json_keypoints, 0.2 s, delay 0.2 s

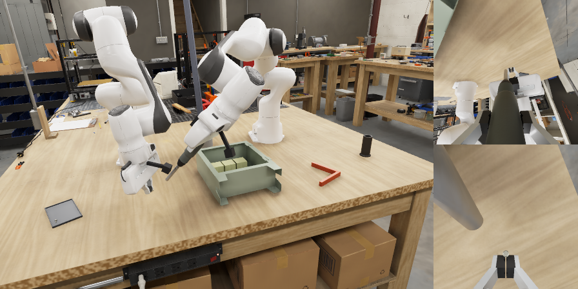R 528 -326 95, 10 17 -98, 86 -50 0, 2. L 600 -167 252, -34 -57 -75, 76 -63 13, 37. Camera 1413 -333 582, -89 26 -37, 30 95 -5
{"right": {"points": [516.5, -347.0, 212.3, 518.7, -320.9, 94.7, 537.4, -331.8, 94.6]}, "left": {"points": [640.6, -99.4, 342.1, 621.8, -185.3, 255.7, 578.5, -149.5, 248.1]}}

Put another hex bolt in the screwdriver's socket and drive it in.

{"right": {"points": [516.6, -347.1, 212.3, 519.5, -321.2, 94.8, 536.8, -331.3, 94.7]}, "left": {"points": [643.7, -118.1, 316.0, 618.1, -206.7, 235.7, 583.0, -176.5, 227.4]}}
